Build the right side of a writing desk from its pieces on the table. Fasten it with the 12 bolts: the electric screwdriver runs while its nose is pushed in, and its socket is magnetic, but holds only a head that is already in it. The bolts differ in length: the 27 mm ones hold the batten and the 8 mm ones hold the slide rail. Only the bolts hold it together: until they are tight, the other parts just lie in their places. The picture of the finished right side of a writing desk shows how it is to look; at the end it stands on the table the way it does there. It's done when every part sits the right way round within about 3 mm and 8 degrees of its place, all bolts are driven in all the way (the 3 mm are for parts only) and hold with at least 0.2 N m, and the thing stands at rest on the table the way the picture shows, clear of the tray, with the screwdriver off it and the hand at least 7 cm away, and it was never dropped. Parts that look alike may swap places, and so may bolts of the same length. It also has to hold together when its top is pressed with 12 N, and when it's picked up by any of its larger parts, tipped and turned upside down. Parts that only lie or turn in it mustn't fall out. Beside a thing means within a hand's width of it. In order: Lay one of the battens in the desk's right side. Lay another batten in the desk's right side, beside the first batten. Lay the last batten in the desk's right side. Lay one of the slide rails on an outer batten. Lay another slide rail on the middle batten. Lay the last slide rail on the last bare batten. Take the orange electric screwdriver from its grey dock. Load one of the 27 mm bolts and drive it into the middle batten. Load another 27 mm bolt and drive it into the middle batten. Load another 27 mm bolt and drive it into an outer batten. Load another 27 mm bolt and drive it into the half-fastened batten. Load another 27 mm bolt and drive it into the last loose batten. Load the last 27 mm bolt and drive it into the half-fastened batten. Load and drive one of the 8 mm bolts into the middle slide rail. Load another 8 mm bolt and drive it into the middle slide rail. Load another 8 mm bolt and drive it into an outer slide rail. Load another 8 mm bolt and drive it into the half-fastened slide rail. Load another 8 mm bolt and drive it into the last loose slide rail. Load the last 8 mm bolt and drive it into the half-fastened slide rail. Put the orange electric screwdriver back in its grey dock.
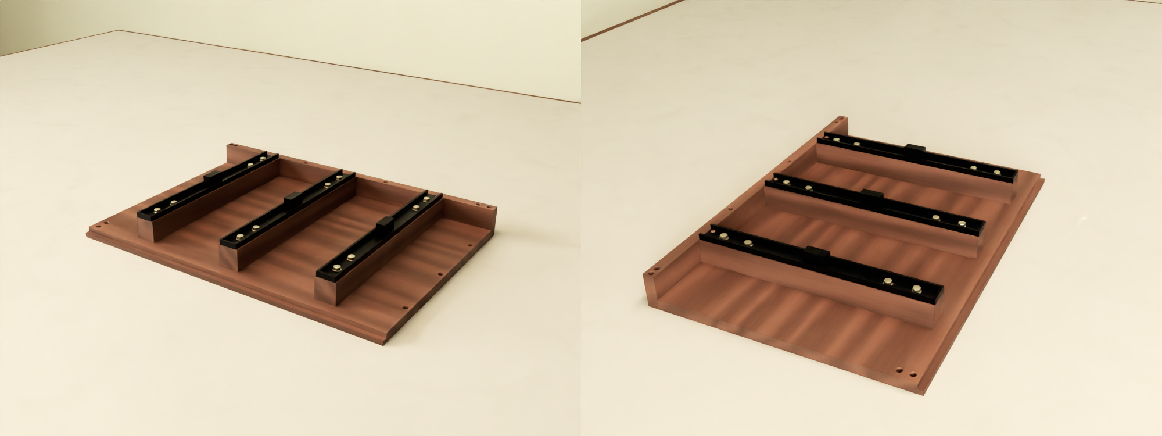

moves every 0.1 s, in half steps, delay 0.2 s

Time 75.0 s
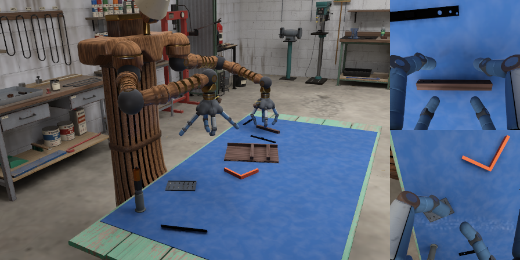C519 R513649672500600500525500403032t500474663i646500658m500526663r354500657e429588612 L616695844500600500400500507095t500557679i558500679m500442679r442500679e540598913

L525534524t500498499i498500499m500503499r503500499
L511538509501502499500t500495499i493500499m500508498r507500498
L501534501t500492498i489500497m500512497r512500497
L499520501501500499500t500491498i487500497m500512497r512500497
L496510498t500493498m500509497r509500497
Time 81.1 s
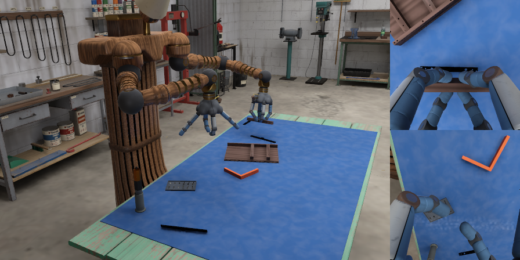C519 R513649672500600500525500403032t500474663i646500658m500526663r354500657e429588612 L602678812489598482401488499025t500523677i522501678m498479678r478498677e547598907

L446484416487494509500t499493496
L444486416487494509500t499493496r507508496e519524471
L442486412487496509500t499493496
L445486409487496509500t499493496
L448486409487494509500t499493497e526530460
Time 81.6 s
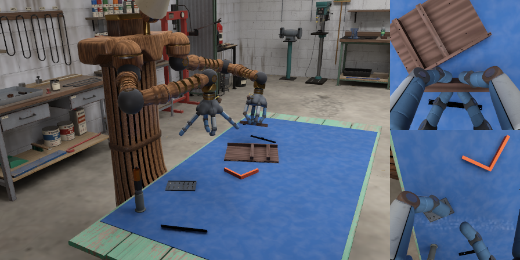C519 R513649672500600500525500403032t500474663i646500658m500526663r354500657e429588612 L587675788482594470402479495025t500523677i522501678m498479678r478498677e551604901

L449486410487494509500t499493497
L448488409487494512500t499493497e524532453
R499498501501502499500 L450492408487494512500t499493496
R505496506507508496500 L448492412487496509500t499493496
R512494513514516492500 L444490413487496509500t499493496e519532453
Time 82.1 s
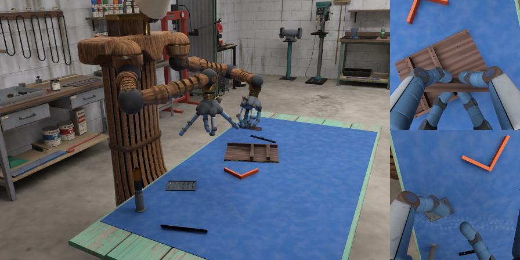C519 R513649672500600500525500403032t500474663i646500658m500526663r354500657e429588612 L573671762475588459405469493025t500523678i522501678m498479678r478498677e558612890

R525492524526528487500 L444484413487494509500t499493497
R533490532537538484500 L447482413488494511500t499493497
R534490537543544487500 L449486416488494511500t499493497e516532444
R535490538546544488500 L453490418487496509500t499493496m508509495
R537492540548542490500e472584517 L460488425488496508500t499493496
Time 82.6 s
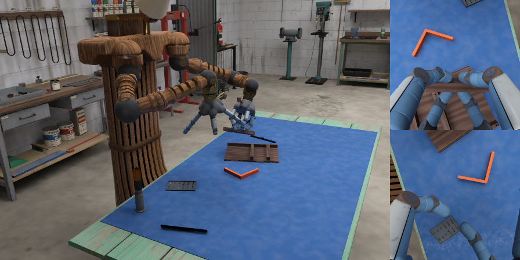C519 R519647678510598518505518402032t500475663i646500658m500526663r354500657e424598613 L558668736468580449409459492025t500523678i522501678m498479678r478498677e564620875

R537496542551538496500 L466488434490496510500t499493496
R541506550550534498500 L474490448491496508500t499493497e506516462
R545518557545532496500 L480494464t499493497
R540528558533522497500 L488496484496498501500t499493497
R533536554518512499500 Lt499493496
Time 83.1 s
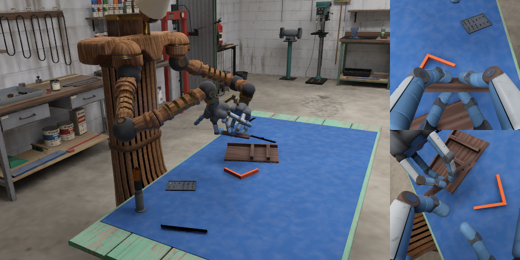C519 R532646692531578554469562428032t500475663i646500658m500526663r354500657e418621618 L547665715464572440414450492025t500523677i522501678m498479678r478498677e567627861

R523534542507506499500 Lt499493496
R512526527e510516510 L500498503t499493496
R502512514 Lt499493497
Lt499493497
Lt499493497
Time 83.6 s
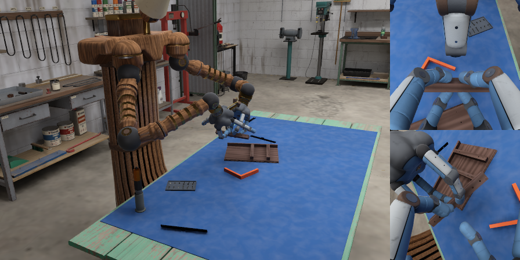C519 R540654703536571561464570439032t500475663i646500658m500526663r354500657e421634625 L547665714464571439414449493024t500523677i522501678m498479678r478498677e567628860

Lt499493496
Lt499493496
Lt499493496
Lt499493497
Lt499493497
Lt499493497
Lt499493496
Lt499493496
hold
Lt499493497
Lt499493497
Lt499493497
Lt499493496
Lt499493496
Lt499493496
Lt499493497
R500502503t500501499m500499499 Lt499493497
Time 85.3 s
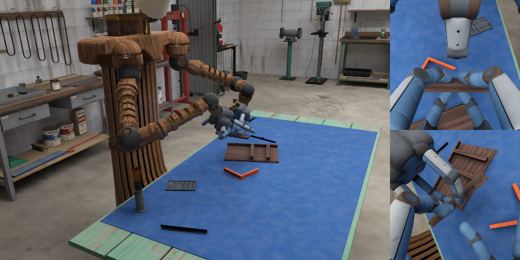C519 R540654703536571560464570439032t500475663i646500658m500526663r354500657e421634625 L546665714464571439414449493024t500523677i522501678m498479678r478498677e567628860

R505512512t500503499i496500503m500496498r504500504 Lt499493497
R512522522499498501500t500503499i493500506r507500506
R516530529497498503500t500502499i492500506r507500506 Lt499493496
R517534530496500501500t500499501i504500497m500501501r497500497 Lt499493496
R516530526497500500500 Lt499493496
R511524520 Lt499493497
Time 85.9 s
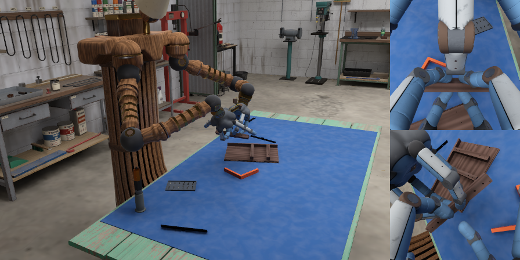C519 R542659707535572560464569438026t500477662i640500663m500523661r360500662e425636627 L546665714464571439414449493024t500523678i522501678m498479678r478498677e567628860

R505520517e513508505 Lt499493497
R502514514 Lt499493497
R501506507 Lt499493496
Lt499493496
Lt499493496
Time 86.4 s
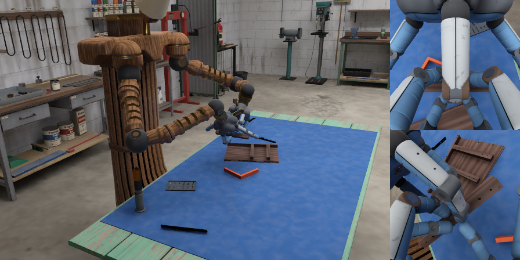C519 R545666712534573559464569437028t500476663i646500658m500524662r354500657e429639629 L546665714464571439414449493024t500523678i522501678m498479678r478498677e567628860

Rt500504500m500496501 Lt499493497
Rt500505500 Lt499493497
Rt500505500m500495500 Lt499493497
Rt500505500m500494500
Rt500501500m500494500 Lt499493496
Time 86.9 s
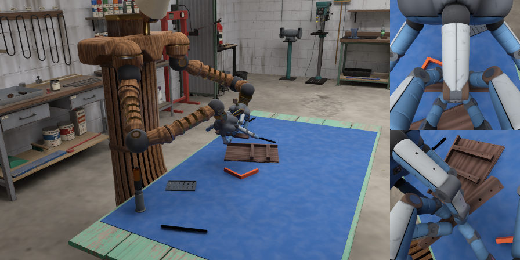C519 R546666713535573559464569437023t500479663i646500658m500521663r354500657e429639629 L546665714464571439414449493024t500523678i522501678m498479678r478498677e567628860

Rm500495500 Lt499493496
Rt500503498i499500501m500497497r501500501 Lt499493496
Rt500505497i496500504m500497496r507500506 Lt499493497i491493496
Rt500506497i493500506m500496496 Lt499493497
Rt500504498i493500506r508500506 Lt499493497
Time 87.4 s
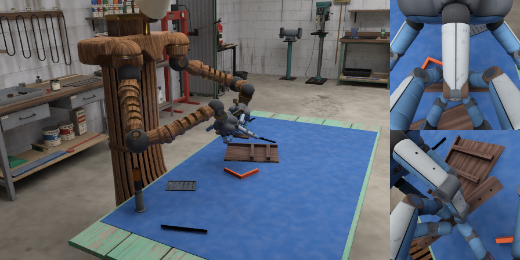C519 R546666713535573559464569437016t500482663i646500658m500517664r355500658e429639629 L546665714464571439414449493024t500523677i522501678m498479678r478498677e567628860

Ri494500504r508500506 Lt499493496
Ri496500503r508500506 Lt499493496
Ri497500502r508500505 Lt499493496
Ri494500504r506500504 Lt499493496
Lt499493496
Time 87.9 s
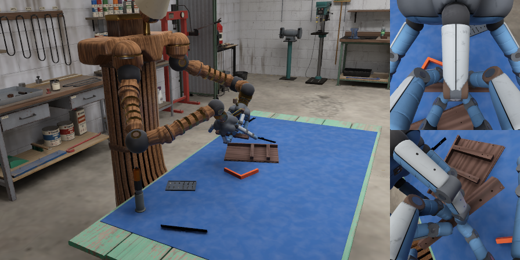C519 R546666713535573559464569437015t500483663i636500665m500517663r366500667e429639629 L546665714464571439414449493025t500523677i522501678m498479678r478498677e567628860

Ri495500503r502500501 Lt499493496
Ri496500502 Lt499493496
Ri497500502 Lt499493497
Lt499493497
Lt499493497
Lt499493496
Lt499493496
Lt499493496
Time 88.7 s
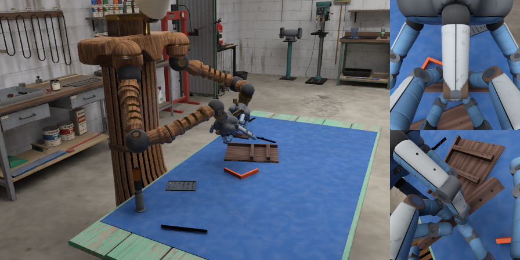C519 R546666713535573559464569437015t500483663i628500671m500517663r373500671e429639629 L546665714464571439414449493025t500523677i522501678m498479678r478498677e567628860

Lt499493496
Lt499493496
Lt500496498i495496497m504505497r504504498
Lt500499500i499500500m500501500r500501500
Lt500501500i501500500m500499500r499500500
Lt500502500i502499500m501498500r498501500
Lt500502500i503499500m501498500r498501500
Lt500503500i503499500m501497500r498501500
Lt500509500i510499500m502489500r491501500
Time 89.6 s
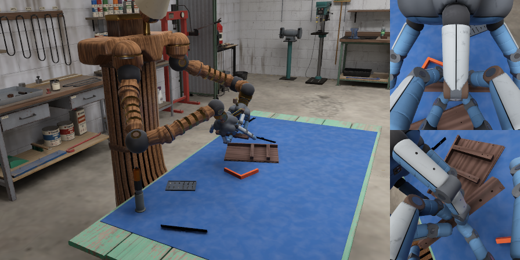C519 R546666713535573559464569437015t500483663i628500671m500517663r373500671e429639629 L546665714464571439414449493027t500525678i523502678m497478678r477497678e567628860

Lt500512501i512499501m502486501r487502501
Lt500508501m502489501
Lr494501501
Lt500501500
hold
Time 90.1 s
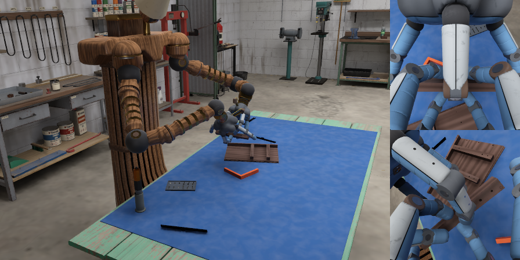C519 R546666713535573559464569437015t500483663i628500671m500517663r373500671e429639629 L546665714464571439414449493053t500537678i535501679m499464679r465499678e567628860

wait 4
L501494504
L507486513
L512472527
L520456542
L526448558501500499500
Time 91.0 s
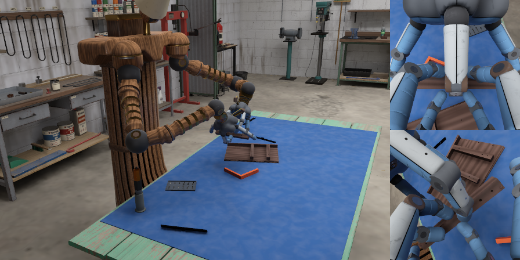C519 R546666713535573559464569437015t500483663i628500671m500517663r373500671e429639629 L547663715464571439414449493055t500538678i537501679m500463679r463500679e567627861

L530450570507502496500e498454548
R498500504496496498500 L530462582513502493500
R500502511489488494500 L528476592516500491500
R503506521481478488500 L528484597520500489500e491444558
R507510534469464485500 L529484602522500488500
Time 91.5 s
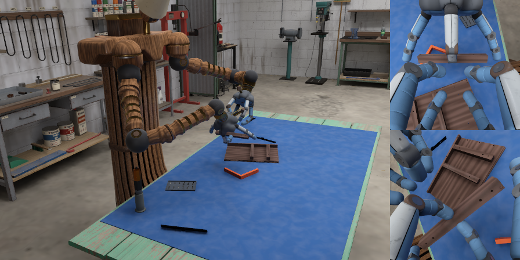C519 R546666713534573559465568436015t500483663i628500671m500517663r373500671e429638629 L555651732466575443412453491056t500538678i537501679m500463679r463500679e565617874

R510514543461454482500e581448496 L529486602522502488500e485438552
R512516546460448480500 L528490600523502490500
R512516546461446482500 L525492597523500490500
R512518549462444486500e598440518 L525492594522500488500e479444542
R512518549462442489500 L524492593522500488500
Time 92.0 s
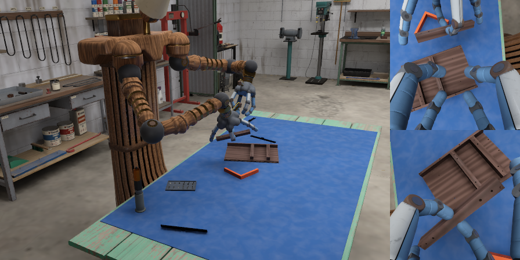C519 R549671723526586545508544411015t500483663i628500671m500517663r373500671e447628628 L564648763476588459407467482056t500538678i537501679m500463679r463500679e560602891

R514518547464440490500 L525490594523500490500
R512520546466438493500e599446545 L526488596522502488500e475446534
R514518547469438496500 L526488599522500488500
R512518549470438498500 L525490600522500488500
R511520547472438502500e587456570 L525490600522500488500e466454531
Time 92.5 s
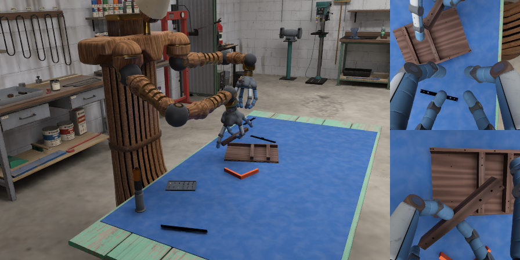C519 R553678736514596525562511423015t500483663i628500671m500517663r373500671e474612637 L572646790487596477404481477056t500538678i537501679m500463679r463500679e551588904

R510526543473438503500 L522490594522500488500
R507536537476440506500 L519490588522500488500
R506548530481450506500e553494568 L514492574519500491500
R505556520489470502500 L509492551513500493500
R501554510494486500500 L503494527507500496500
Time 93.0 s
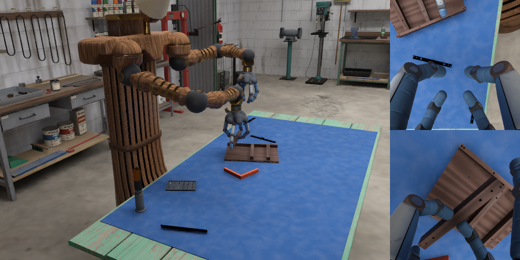C519 R556686747501600504595500470015t500483663i628500671m500517663r373500671e497602656 L580644817497600495403496475056t500538678i537501679m500463679r463500679e540577915

R497540503 L500496508
R496522498
R496508498m500496498
R497500500500500500500
hold
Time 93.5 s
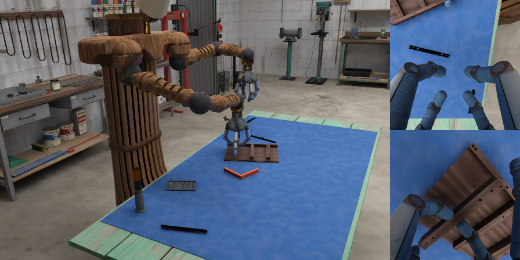C519 R556698749500600500598500480015t500483663i628500671m500517663r373500671e501606663 L581643823500600500403499475056t500538678i537501679m500463679r463500679e536574917

Rm500495497
hold
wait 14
R497500500
R496510501500498500500e504502504
R494522503
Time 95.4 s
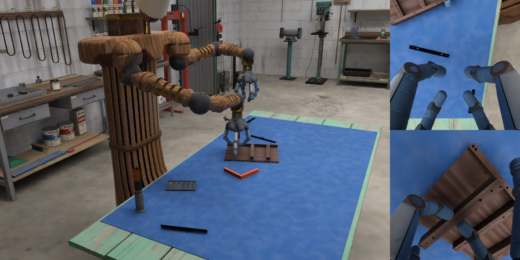C519 R556698749500600500598500480015t500483663i628500671m500518663r373500671e501606663 L581643823499600500403499475056t500538678i537501679m500463679r463500679e536574917

R494526503 L497498500
R496524501
R497520503
R498514507
R498510507
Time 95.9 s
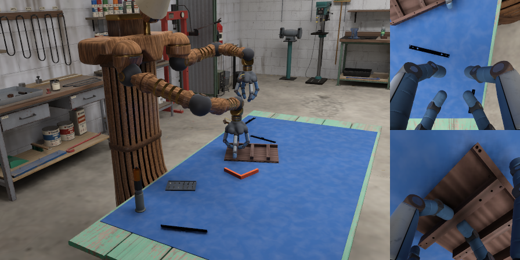C519 R556703750499600500598501481015t500483663i628500671m500518663r373500671e501609664 L581643823499600500403499475056t500538678i537501679m500463679r463500679e536574917

R497508503
R496506501
R496508498
R496508498
R499506499
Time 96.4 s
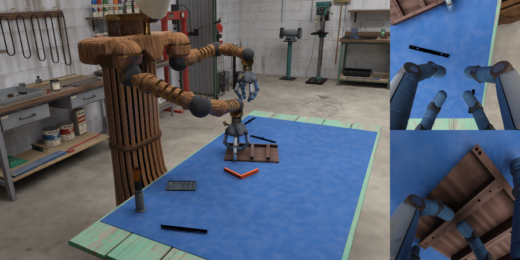C519 R556706751500600500598500481013t500484662i628500671m500517663r373500671e501611666 L581643823500600500403499475056t500538678i537501679m500463679r463500679e536574917

R497504500
Re503496503
R494500500
hold
R497502500
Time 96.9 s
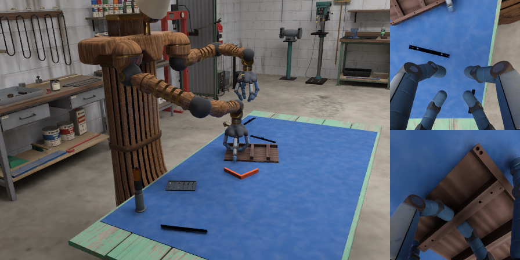C519 R556707751500600500598500481013t500484662i628500671m500517663r373500671e501611666 L581643823499600500403499475056t500538678i537501679m500463679r463500679e536574917

R499502499
hold
hold
Rt500502499
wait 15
Rt500501499m500497498
Rt500501500m500499500
Rt500499500m500501500
Rt500498500m500502500
Rt500497500m500503500
Rt500495500i504500497m500505500r496500497
